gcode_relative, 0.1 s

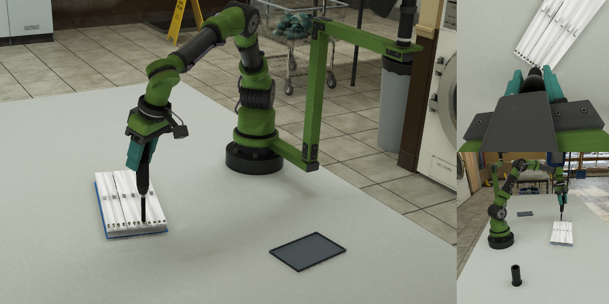R 449 217 946, 16 -26 -95, -86 -50 0, 37. Camera 950 1445 1538, -47 -79 -40, -87 50 3

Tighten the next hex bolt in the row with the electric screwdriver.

G91 G1 X-1.0 Y0.3 Z-0.2 A0.0 B0.0 C0.0 S0.0
